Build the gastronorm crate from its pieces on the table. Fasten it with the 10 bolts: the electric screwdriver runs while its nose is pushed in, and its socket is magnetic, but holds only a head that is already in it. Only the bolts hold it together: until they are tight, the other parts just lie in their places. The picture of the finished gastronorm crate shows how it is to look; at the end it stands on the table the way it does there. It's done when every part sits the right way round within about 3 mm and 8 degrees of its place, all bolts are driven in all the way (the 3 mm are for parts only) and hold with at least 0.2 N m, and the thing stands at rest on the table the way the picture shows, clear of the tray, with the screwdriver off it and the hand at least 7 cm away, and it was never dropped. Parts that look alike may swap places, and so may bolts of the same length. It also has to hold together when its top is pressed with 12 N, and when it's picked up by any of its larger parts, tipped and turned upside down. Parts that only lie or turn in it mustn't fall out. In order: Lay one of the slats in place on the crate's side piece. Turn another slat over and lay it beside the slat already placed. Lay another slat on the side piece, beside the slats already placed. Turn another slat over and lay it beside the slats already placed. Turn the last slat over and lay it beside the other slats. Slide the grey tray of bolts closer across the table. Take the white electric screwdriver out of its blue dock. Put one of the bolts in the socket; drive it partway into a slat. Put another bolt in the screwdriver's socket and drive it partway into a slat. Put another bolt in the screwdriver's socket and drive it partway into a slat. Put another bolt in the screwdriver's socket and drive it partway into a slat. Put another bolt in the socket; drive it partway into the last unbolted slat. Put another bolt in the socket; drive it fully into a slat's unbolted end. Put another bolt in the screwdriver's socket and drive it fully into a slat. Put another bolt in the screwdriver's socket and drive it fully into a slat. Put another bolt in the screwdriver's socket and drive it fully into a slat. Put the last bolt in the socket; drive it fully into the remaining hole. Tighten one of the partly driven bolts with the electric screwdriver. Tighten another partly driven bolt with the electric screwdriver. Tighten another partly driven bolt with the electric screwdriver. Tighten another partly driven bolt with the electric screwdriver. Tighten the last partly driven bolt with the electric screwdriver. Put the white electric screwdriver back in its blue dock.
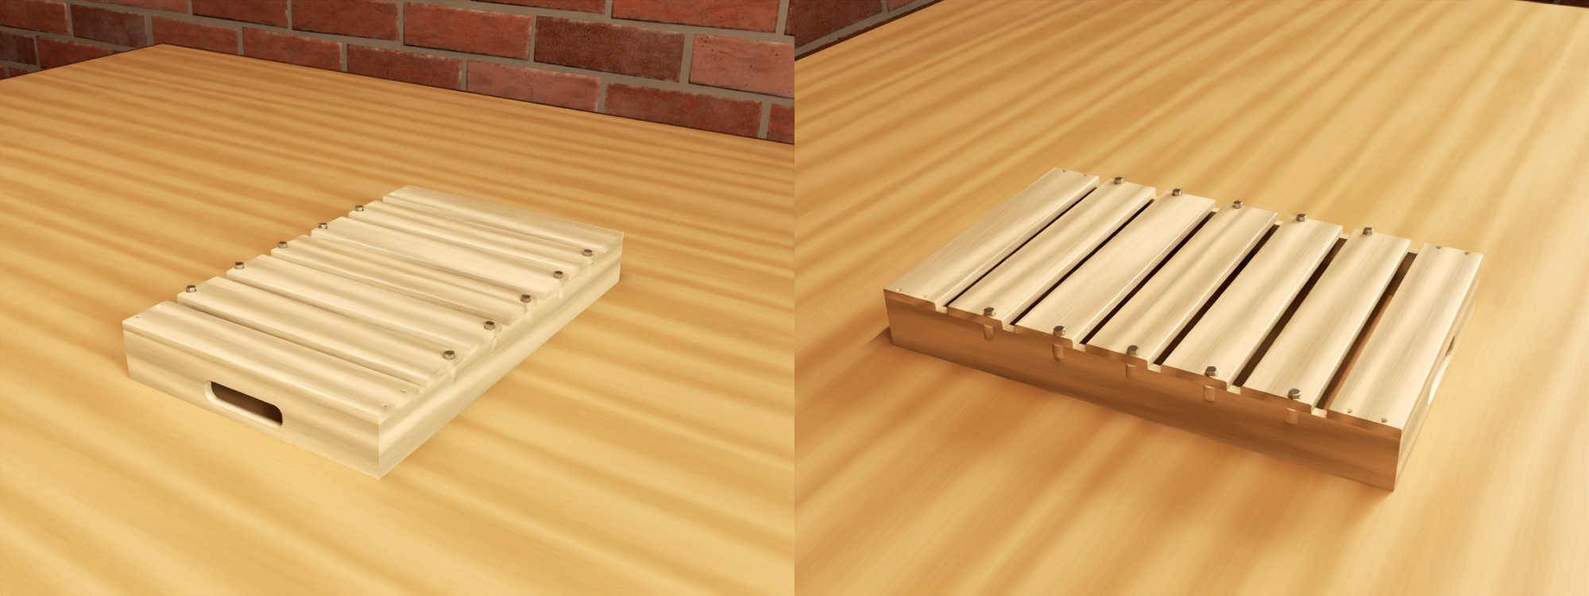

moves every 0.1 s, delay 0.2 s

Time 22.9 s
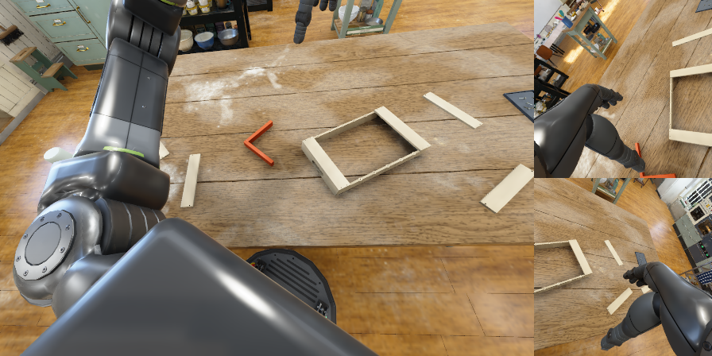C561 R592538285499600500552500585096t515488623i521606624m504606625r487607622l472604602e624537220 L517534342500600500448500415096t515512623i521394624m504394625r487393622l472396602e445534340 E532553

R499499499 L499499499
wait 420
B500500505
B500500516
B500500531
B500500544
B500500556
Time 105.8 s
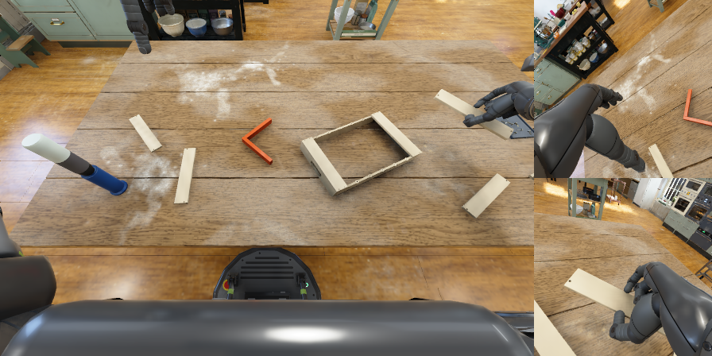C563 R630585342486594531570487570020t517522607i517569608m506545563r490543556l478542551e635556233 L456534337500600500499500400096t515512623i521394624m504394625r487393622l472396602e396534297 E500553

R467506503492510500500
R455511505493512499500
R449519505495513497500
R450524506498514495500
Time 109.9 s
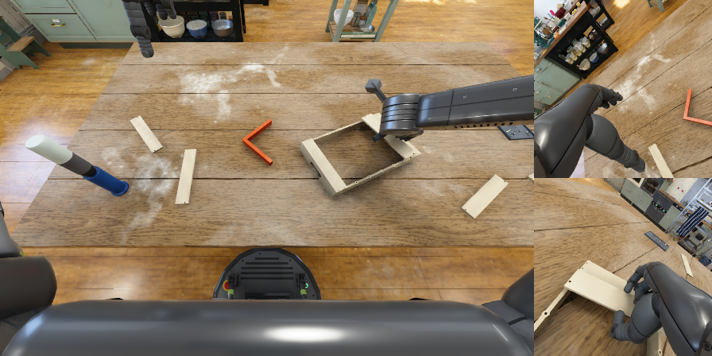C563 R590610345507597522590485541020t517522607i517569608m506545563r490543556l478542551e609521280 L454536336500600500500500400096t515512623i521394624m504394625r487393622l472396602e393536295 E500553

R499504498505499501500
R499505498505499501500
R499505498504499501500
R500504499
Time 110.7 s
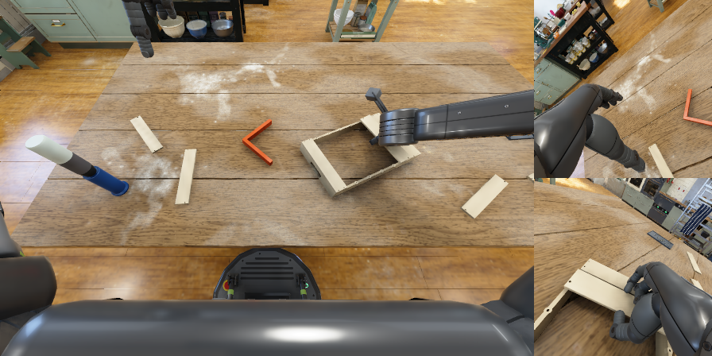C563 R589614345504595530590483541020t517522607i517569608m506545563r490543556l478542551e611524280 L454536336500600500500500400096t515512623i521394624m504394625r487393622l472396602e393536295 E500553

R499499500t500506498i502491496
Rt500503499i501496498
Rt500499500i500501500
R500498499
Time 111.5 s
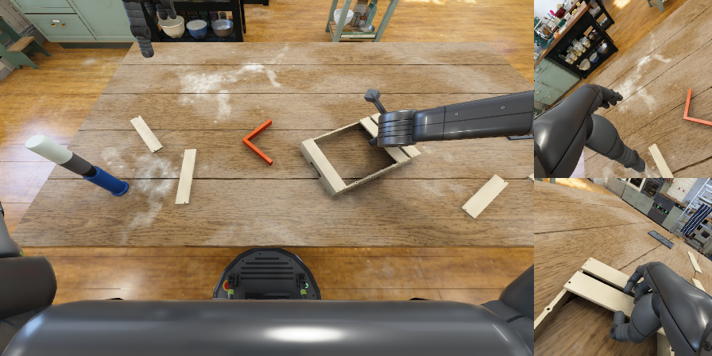C563 R589614345504595530590483541022t516521607i517571608m506545563r490543556l479542551e610524281 L454536335500600500500500400096t515512623i521394624m504394625r487393622l472396602e393536295 E500553

Ri500500499m500500506r500499505l500498506
Rm500500506r500499505
Rt500499499i500501499m500499505l500500503
Rt500498500i500502500r500499503
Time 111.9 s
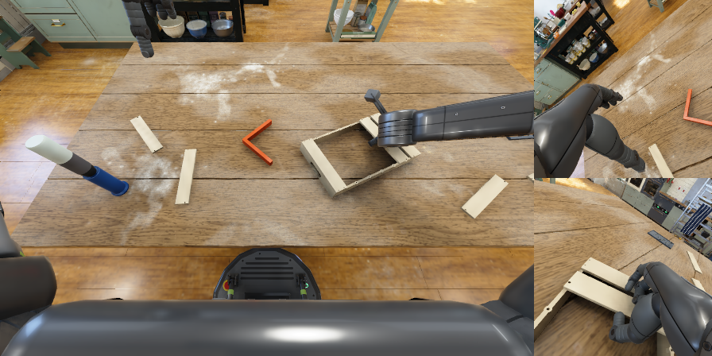C563 R589614345504595530590483541024t516520607i516573608m506545570r490542562l479539557e610524281 L454536336500600500500500400096t515512623i521394624m504394625r487393622l472396602e393536295 E500553

hold
Rr500500501
hold
R500498499
R500495499i500501500
R500489500
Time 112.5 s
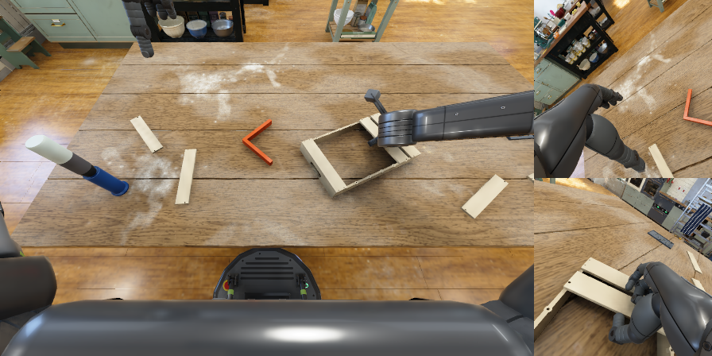C563 R589614345504595530590483541026t517519607i516575608m506544574r490540566l479539559e611524280 L454536336500600500500500400096t515512623i521394624m504394625r487393622l472396602e393536295 E500553

R500482500t500499500i500502500
R500473499
R500466497t499498500
R500463498
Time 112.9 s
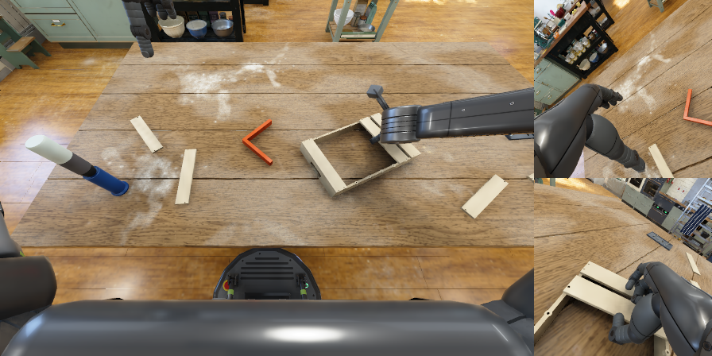C563 R590609346504595530590483541027t517518607i516576608m506544574r490540566l479539559e612521277 L454536336500600500500500400096t515512623i521394624m504394625r487393622l472396602e393536295 E500553

R500464498i499501500
R499471499t500499500
R498480500
R499490500
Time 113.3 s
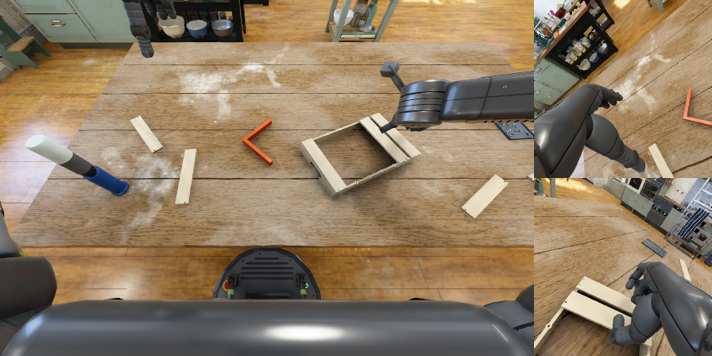C563 R590595345504595531590483541029t516517607i516577608m506544574r490540566l479539559e613515271 L454536336500600500500500400096t515512623i521394624m504394625r487393622l472396602e393536295 E500553

hold
hold
hold
hold
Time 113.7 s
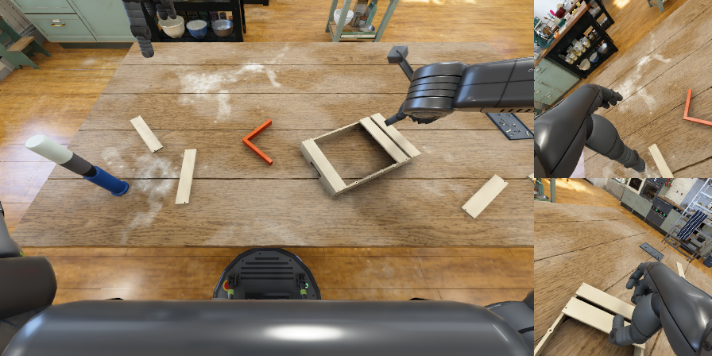C563 R590592345504595530590483541030t516516607i516578608m506544574r490540566l479539559e613514270 L454536336500600500500500400096t515512623i521394624m504394625r487393622l472396602e393536295 E500553

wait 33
B500502500
B500511500
B500526500
B500538500
B500541500
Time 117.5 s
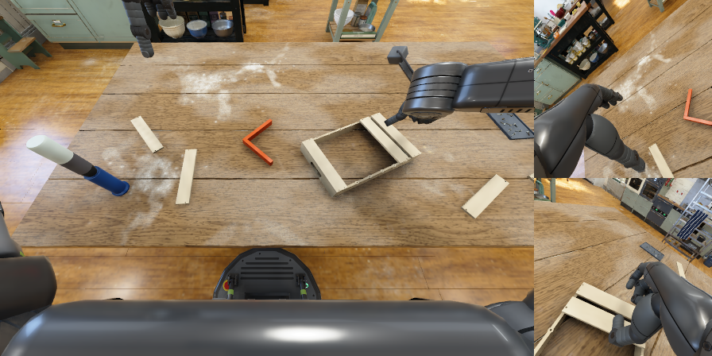C563 R588592345504595530590484541030t516516607i516578608m506544574r490540566l479539559e609514270 L453536336499600500500500400096t515512623i521394624m504394625r487393622l472396602e388536295 E500553

B500533500
B500518500
hold
R508502499
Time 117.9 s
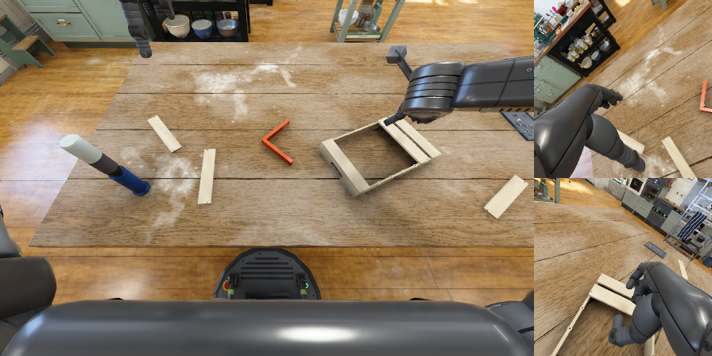C562 R588591346505595530590482540030t516516607i516578608m506544574r490540566l479539559e613514271 L451537337501600500499500400096t515512623i521394624m504394625r487393622l472396602e393536297 E500553

hold
hold
hold
hold
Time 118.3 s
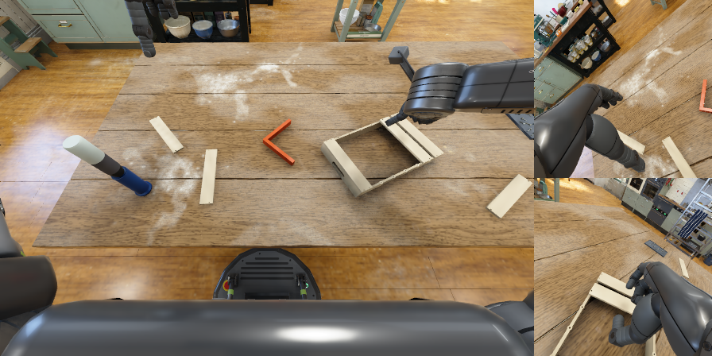C562 R591592346504595530590483540030t516516607i516578608m506544574r490540566l479539559e614514271 L456536337500600500499500400096t515512623i521394624m504394625r487393622l472396602e394536297 E500553

hold
hold
hold
hold
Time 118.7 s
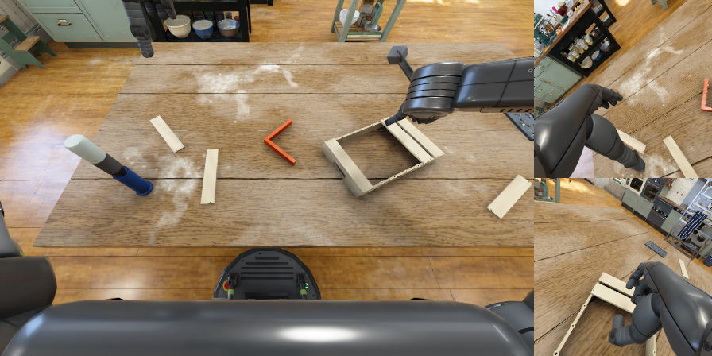C562 R591592346505595530590483540030t516516607i516578608m506544574r490540566l479539559e615514271 L455536337500600500499500400096t515512623i521394624m504394625r487393622l472396602e395536297 E500553

hold
hold
hold
hold
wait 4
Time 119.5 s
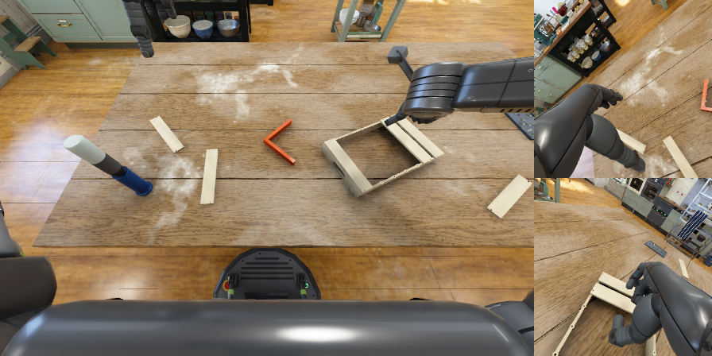C562 R591592346504595530590483540030t516516607i516578608m506544574r490540566l479539559e614514271 L455536337500600500499500400096t515512623i521394624m504394625r487393622l472396602e394536297 E500553

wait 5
Li499500500m500505500r500501500
Li497500500m500529496r500518501l500505503
Li495500500m501554477r501547490l503533506
Li495500500m502554460r502563461l507560489
Lm502533455r502546449l507559460
Lm501511470r501520456l502532454
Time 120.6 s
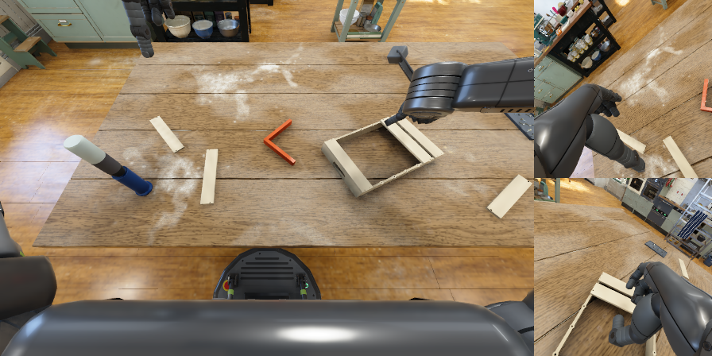C562 R591592346504595530590483540030t516516607i516578608m506544574r490540566l479539559e614514271 L455536337500600500499500400077t515512623i517395624m505445605r488440611l476429608e394536297 E500553

Ll501506468
Lm500501496r501500493l501499491
Ll501500498
Lr500500499l501500498
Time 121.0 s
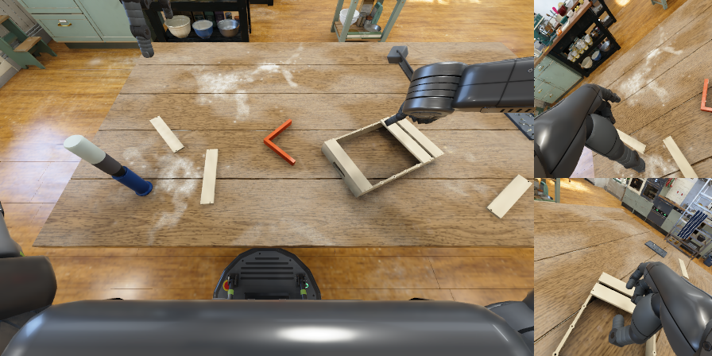C562 R591592346504595530590483540030t516516607i516578608m506544574r490540566l479539559e614514271 L455536337500600500499500400072t515512623i515395624m506456575r490460567l479461562e394536297 E500553

Lr500500499
hold
Ll500500499
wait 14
L499500499t500497501i500509502
L496505501500501498500t500491502i500514502
L491512503499503496500t500489501i500516497e485509491
L485522506498506494500t500489500i500512493
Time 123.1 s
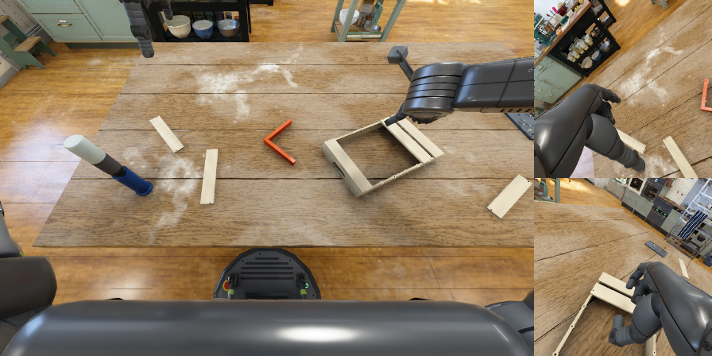C562 R591592346504595530590483540030t516516607i516578608m506544574r490540566l479539559e614514271 L455537338501600500499500400065t515509624i515402625m506457574r490460566l479461560e394537297 E500553

L480531508498508491500t500491498i500511486
L476538510498510489500t500491493i501509485
L472542511498511488500t500488486i500504492
L470544512497512489500t500489485i500501497
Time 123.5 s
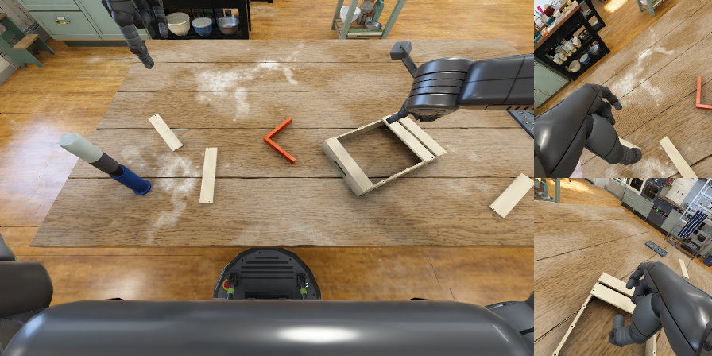C563 R591589341504595530590483541030t516516607i516578608m506544574r490540566l479539559e616512266 L449546335512599496488497401042t516495623i516420612m506457574r490460566l479461560e384545283 E500553

L470544513497512489500t500491498i500505498m500500499r500500499l500500499
L471545513498513491500t500490502i502512495m500500497r500500497l500500497e483523470
L471544512499513493500t500488503i502514494l501500497
L471544512501514495500t500503495i500496500m500500501r500500501l500500501
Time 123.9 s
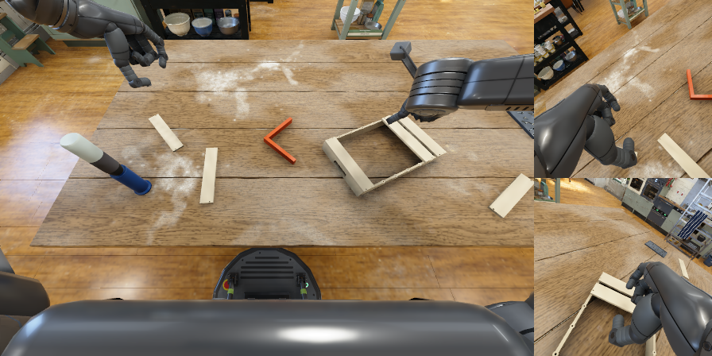C563 R591589341504595530590483541030t516516607i516578608m506544574r490540566l479539559e616512266 L437565341525596488471496404026t516483614i516426607m506457573r490460565l479461559e375557271 E500553

L472545513502515497500t500505492l500500502
L473544514503515500500i498490503
L474544513503516502500
L474544513504516503500
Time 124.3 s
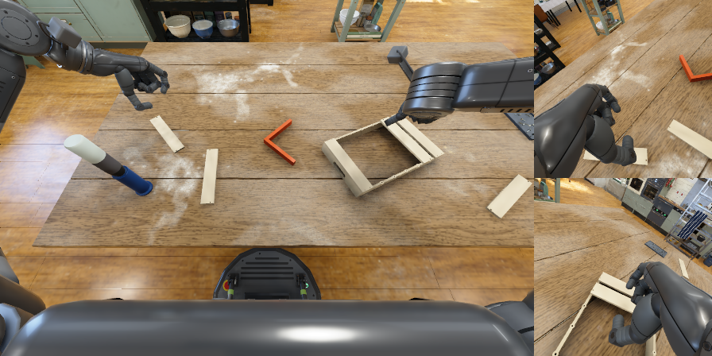C562 R591592346505595530590483540030t516516607i516578608m506544574r490540566l479539559e615514271 L425586352527595484451499413028t516483608i516423607m506457574r490460566l478461559e372567272 E500553

L476543513505516504500
L477542513506515504500
L479540512506514505500
L483534509505511504500
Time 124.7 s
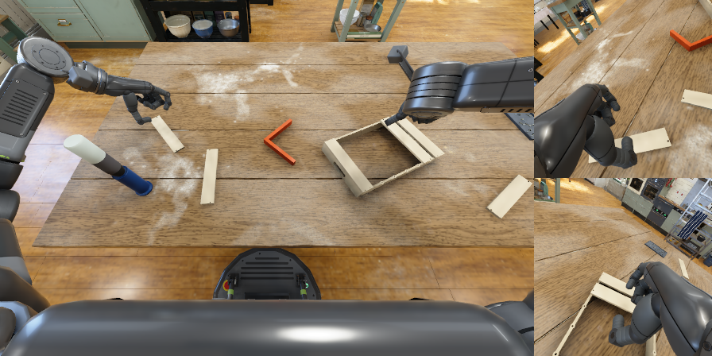C562 R591592346505595530590483540030t516516607i516578608m506544574r490540566l479539559e615514271 L415605358519597485433502426029t516483607i516422608m506457574r490460566l478461560e376573274 E500553

L488528506503508504500
L494518503502505502500
L498509501
L500503500
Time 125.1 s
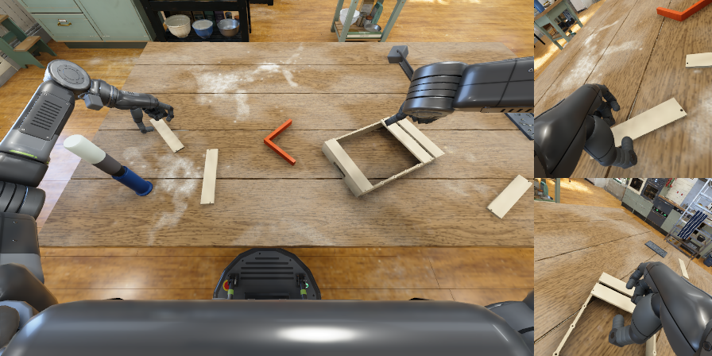C562 R591592346505595530590483540030t516516607i516578608m506544574r490540566l479539559e615514271 L409617361513598487424502435029t516483607i516422608m506457574r490460566l478461560e379577277 E500553

hold
hold
hold
hold
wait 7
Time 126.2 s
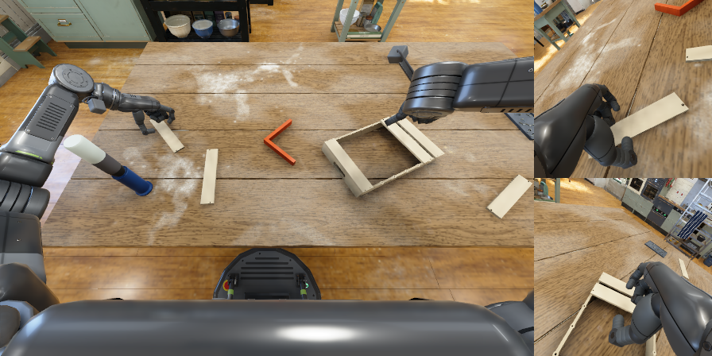C562 R591592346505595530590483540030t516516607i516578608m506544574r490540566l479539559e615514271 L409618361513598488424502435029t516483607i516422608m506457574r490460566l478461560e380577277 E500553

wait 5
L502501497
L503503495e497499496
L504507494
L505509493
L504510495
L501508497
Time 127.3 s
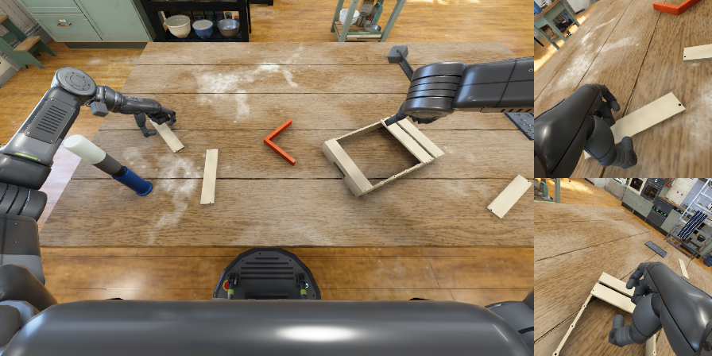C562 R591592346505595530590483540030t516516607i516578608m506544574r490540566l479539559e615514271 L410620360513598488424502435029t516483607i516422608m506457574r490460566l478461560e378578275 E500553

L501506499
L501504499
hold
Lt500501500
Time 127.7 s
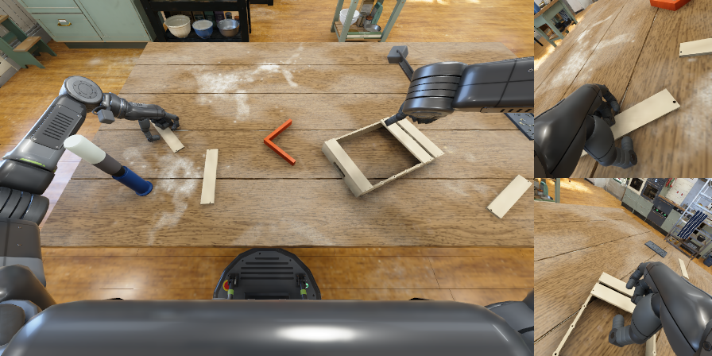C562 R591592346505595530590483540030t516516607i516578608m506544574r490540566l479539559e615514271 L411624359513598488424502435029t516483607i516422608m506457574r490460566l478461560e379579275 E500553

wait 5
Lt501495500i501505500
hold
L500500499i501505500
Lt500496500i500505500
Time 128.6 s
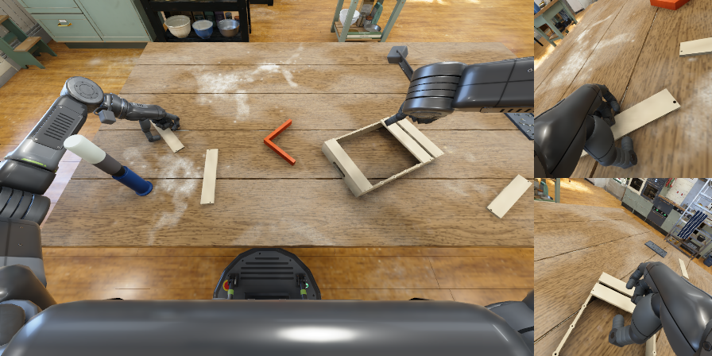C562 R591592346505595530590483540030t516516607i516578608m506544574r490540566l479539559e615514271 L411624359513598488424502435027t516482607i516425608m506457574r490460566l478461560e379579275 E500553

Lt500497500i500505500
Li500505500
Lt499502500i500501500
Lt500499499i501503498m500500499r500500499l501500499
